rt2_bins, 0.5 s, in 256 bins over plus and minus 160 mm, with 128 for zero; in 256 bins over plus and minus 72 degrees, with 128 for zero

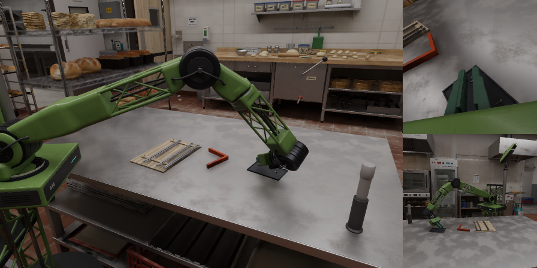R 978 156 33, -25 84 -49, 96 29 0, 12. Base. Camera 653 -895 601, 6 92 -38, 100 -8 -3

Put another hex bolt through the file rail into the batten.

0 126 127 112 128 128 130 226 128 128 128
